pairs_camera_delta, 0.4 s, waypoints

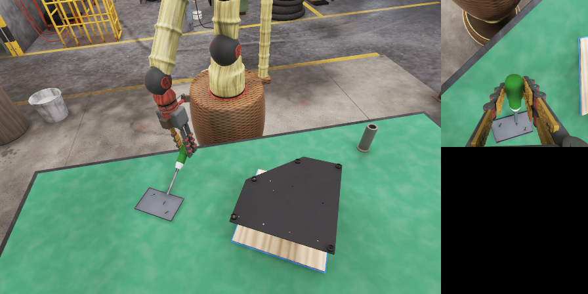R -127 5 962, 21 73 65, 84 21 -50, 35. Base. Camera 776, -6 -71 -70

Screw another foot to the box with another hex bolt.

position x=-5 y=+17 z=-3 rotation rx=-0.6 ry=-0.1 rz=+0.1 grip=-9 | base forward=+0 left=+0 turn_left=+0.0
